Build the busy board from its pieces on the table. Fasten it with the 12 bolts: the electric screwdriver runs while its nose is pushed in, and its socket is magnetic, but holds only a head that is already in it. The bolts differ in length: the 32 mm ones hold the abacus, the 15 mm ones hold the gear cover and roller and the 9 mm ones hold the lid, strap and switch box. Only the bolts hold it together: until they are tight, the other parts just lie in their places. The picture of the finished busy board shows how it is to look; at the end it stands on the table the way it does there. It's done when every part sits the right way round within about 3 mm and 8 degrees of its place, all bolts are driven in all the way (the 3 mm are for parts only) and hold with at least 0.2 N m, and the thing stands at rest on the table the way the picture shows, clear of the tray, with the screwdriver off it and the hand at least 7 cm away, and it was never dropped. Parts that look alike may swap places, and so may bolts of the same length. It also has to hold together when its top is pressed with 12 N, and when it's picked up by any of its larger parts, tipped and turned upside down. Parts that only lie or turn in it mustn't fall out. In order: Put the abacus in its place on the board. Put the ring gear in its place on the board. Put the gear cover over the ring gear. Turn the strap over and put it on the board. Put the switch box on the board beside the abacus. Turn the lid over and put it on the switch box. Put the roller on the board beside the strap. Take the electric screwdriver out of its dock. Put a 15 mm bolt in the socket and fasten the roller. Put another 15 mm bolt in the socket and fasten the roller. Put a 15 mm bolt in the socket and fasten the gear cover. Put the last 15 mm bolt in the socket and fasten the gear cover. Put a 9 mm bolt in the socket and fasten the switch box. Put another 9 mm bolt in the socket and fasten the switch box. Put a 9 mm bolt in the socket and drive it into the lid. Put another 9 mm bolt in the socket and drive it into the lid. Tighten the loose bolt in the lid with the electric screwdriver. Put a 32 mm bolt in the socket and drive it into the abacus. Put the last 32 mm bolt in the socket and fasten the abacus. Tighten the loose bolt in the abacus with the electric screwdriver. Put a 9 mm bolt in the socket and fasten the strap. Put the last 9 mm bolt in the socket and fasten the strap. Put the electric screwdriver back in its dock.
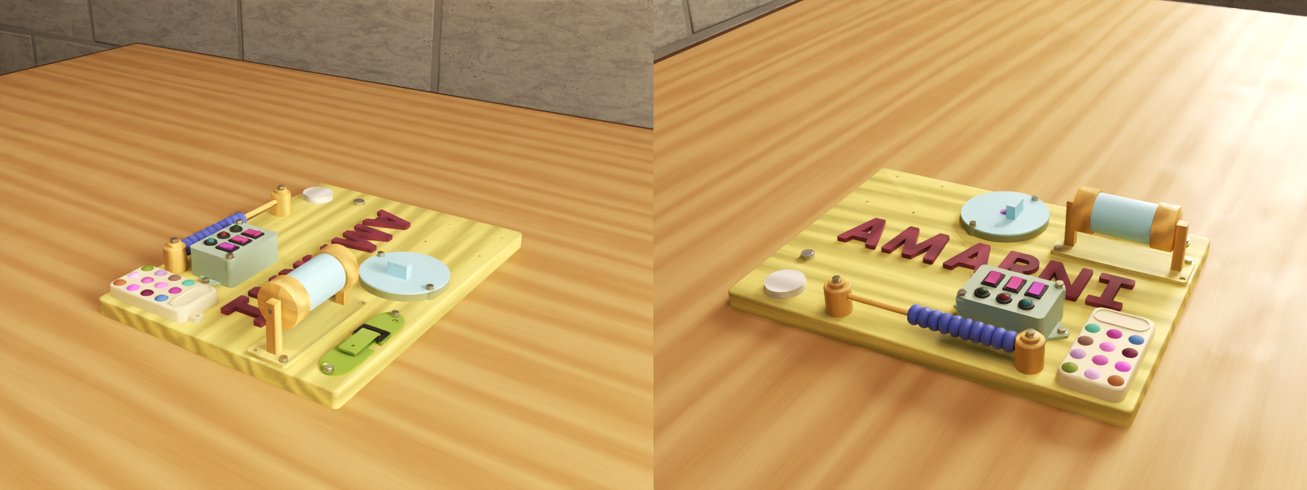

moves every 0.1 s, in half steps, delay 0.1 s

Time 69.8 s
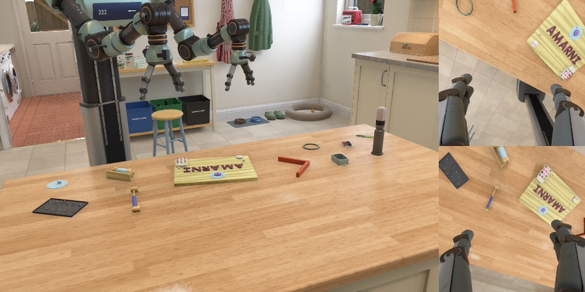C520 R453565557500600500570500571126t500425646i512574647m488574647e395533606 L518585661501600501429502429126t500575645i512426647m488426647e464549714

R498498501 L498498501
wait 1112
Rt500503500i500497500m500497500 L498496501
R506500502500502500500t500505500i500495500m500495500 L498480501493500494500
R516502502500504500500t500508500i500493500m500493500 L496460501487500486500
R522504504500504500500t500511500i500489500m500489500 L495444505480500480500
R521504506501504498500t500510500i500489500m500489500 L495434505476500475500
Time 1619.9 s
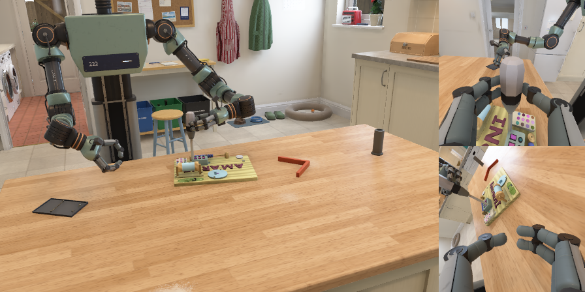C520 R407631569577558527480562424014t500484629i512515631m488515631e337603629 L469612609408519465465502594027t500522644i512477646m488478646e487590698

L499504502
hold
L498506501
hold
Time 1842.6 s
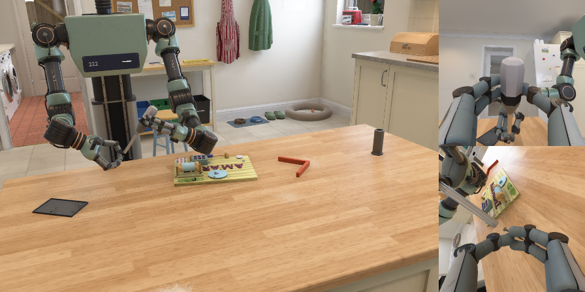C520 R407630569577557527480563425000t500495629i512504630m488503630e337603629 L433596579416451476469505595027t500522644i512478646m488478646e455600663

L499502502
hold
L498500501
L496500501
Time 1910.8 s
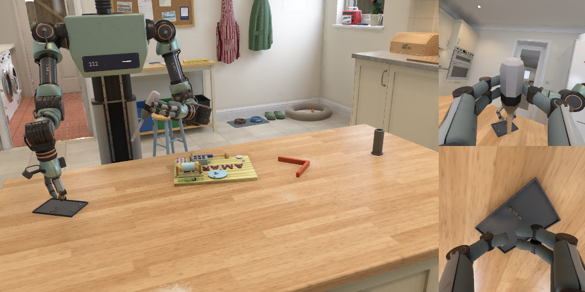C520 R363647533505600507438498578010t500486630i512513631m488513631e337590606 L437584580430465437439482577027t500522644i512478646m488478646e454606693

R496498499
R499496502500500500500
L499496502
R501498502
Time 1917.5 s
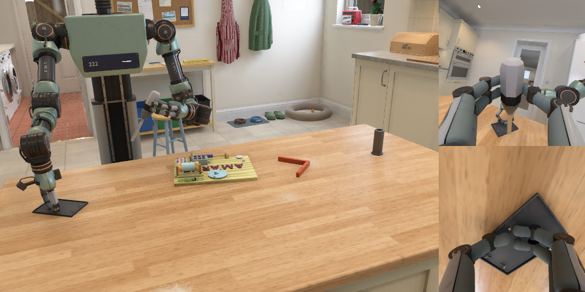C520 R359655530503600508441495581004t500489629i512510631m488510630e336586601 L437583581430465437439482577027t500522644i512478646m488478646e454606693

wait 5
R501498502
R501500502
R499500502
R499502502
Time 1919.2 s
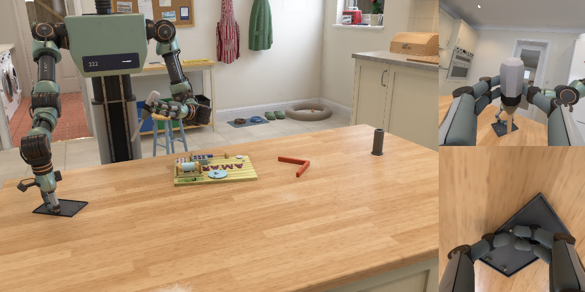C520 R359656529503600508441495581005t500488629i512511631m488511631e337585600 L437584580430465437439482577027t500522644i512478646m488478646e454606693

hold
hold
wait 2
Rt500505500i500495500m500495500
R499502502
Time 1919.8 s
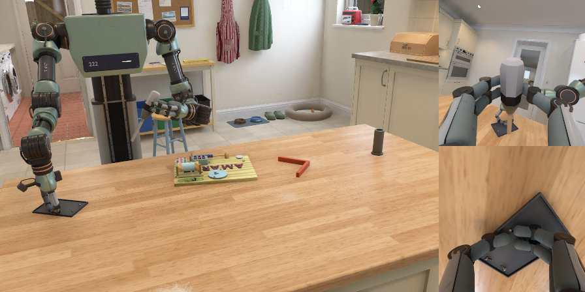C520 R359656529503600508441495581005t500488629i512511631m488511631e337585600 L437583581430465437439482577027t500522644i512478646m488478646e454606693

Rt500505500i500495500m500495500
R497502503t500500499i500499500m500499500
Rt500502499i500498499m500498499
Rt500504498i500497498m500497498
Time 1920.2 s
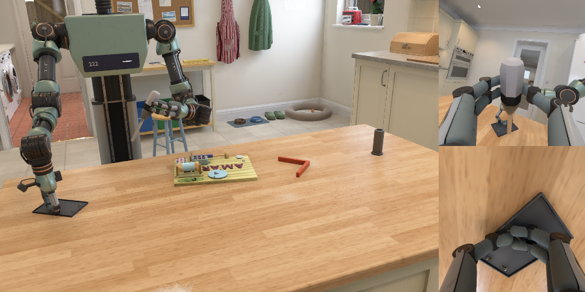C520 R360656529504600508441496581000t500493629i512506630m488506631e337585600 L437583581430465437439482577027t500522644i512478646m488478646e454606693

hold
Rt500502499i500498499
hold
hold
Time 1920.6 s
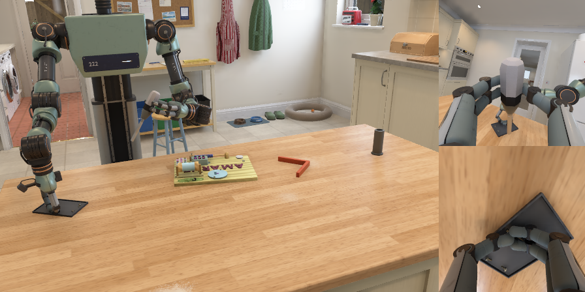C520 R359656529504600508441496581000t500495628i512504629m488504630e337585600 L437583581430465437439482577027t500522644i512478646m488478646e454606693

Ri500499500
hold
hold
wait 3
R497498503
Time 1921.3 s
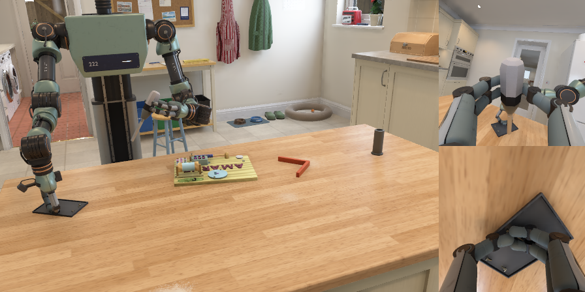C520 R359656529504600508441496581000t500494628i512504629m488504630e337585600 L437583581430465437439482577027t500522644i512478646m488478646e454606693

R497492503
R499484504
R499476504
R506470510497492495500
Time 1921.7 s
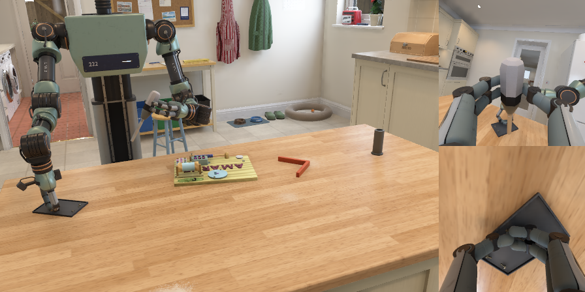C520 R359654530503600508441495581000t500494628i512504629m488504630e337585601 L437583580430465437439482577027t500522644i512478646m488478646e454606693

R518466519492480490500
R531468531486468484500
R541472540481456476500
R546476545479452472500
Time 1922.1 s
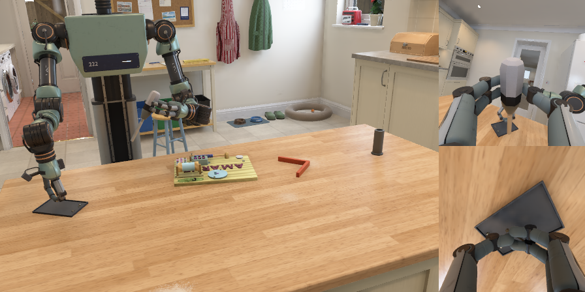C520 R364648534512599502428507569000t500494628i512504629m488504630e335592608 L437583581430465437439482577027t500522644i512478646m488478646e454606693

R548478546479448472500
R546478545478448473500
R548476546479448472500
R546476543479450472500
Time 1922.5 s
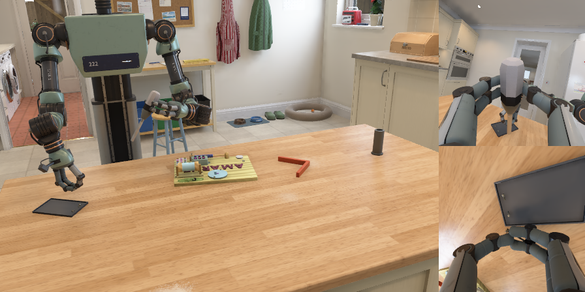C520 R375643543533594494412533533000t500494628i512504630m488504630e332600620 L437583581430465437439482577027t500522644i512478646m488478646e454606693

R544478543479450472500
R544478545479448472500
R546478543479448472500
R547480541479450472500
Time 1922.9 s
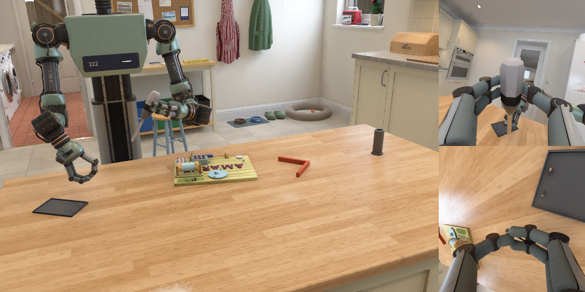C520 R385638552554584496416553492000t500494628i512504630m488504630e330603628 L437583581430465437439482577027t500522644i512478646m488478646e454606693

R546480545479448472500
R546478545479448472500
R547478541479448472500
R545480539479450472500
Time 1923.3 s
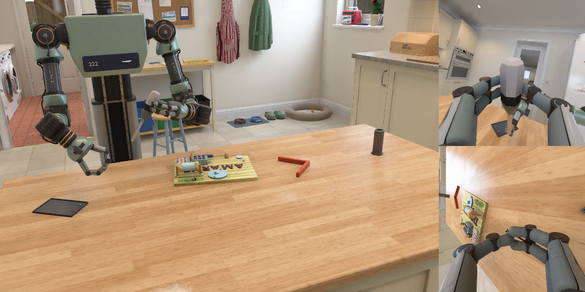C520 R396634561570571508439564453000t500494628i512504630m488504630e331605632 L437583581430465437439482577027t500522644i512478646m488478646e454606693

R545480539479450472500
R539482533481456476500
R532486529484464481500
R520490520491478487500
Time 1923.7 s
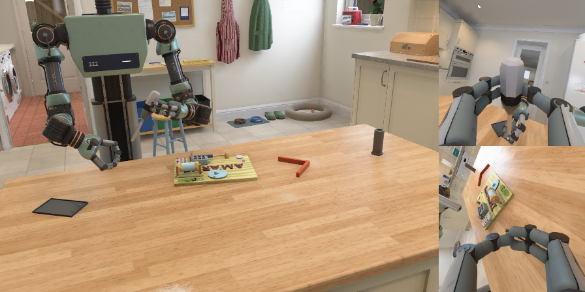C520 R406630568577560523473564428000t500494628i512504630m488504630e335604631 L437583581430465437439482577027t500522644i512478646m488478646e454606693

hold
R499498502499498498500
hold
R498498501
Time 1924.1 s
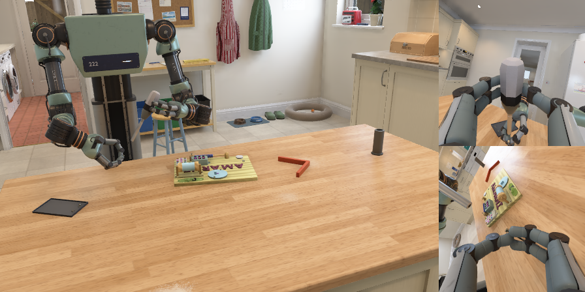C520 R408630570578557527481562424000t500494628i512504630m488504630e337603630 L437583581430465437439482577027t500522644i512478646m488478646e454606693

hold
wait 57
L496500501496506499500
L490506499489516495500
L485512496483524493500
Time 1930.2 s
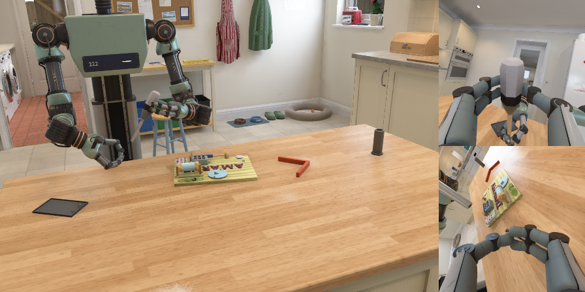C520 R408630570578557527481562424000t500494628i512504630m488504630e337603630 L437584581429465439441483579027t500522644i512478646m488478646e454606692

L483514493481528493500
L483512495481528493500
L485510496482528491500
L484512498482528491500
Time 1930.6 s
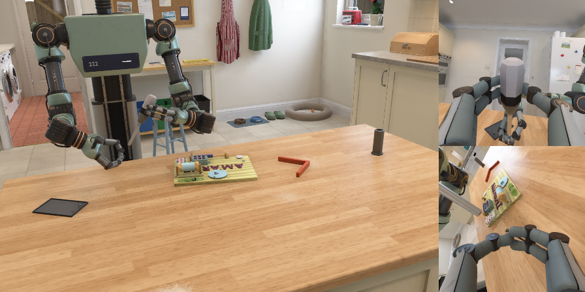C520 R408630570578557527481562424000t500494628i512504630m488504630e337603630 L433587580418462459456497590027t500522644i512478646m488478646e455605678

L483512495481528493500
L483514495487522494500
L485516496491514495500
L488512499
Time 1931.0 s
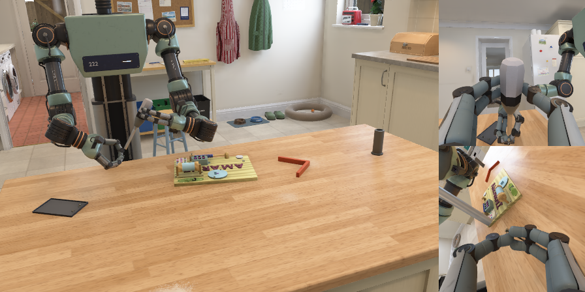C520 R408630570578557527481562424000t500494628i512504630m488504630e337603630 L430591579410462480475510596027t500522644i512478646m488478646e455600663

L493504502
hold
hold
hold
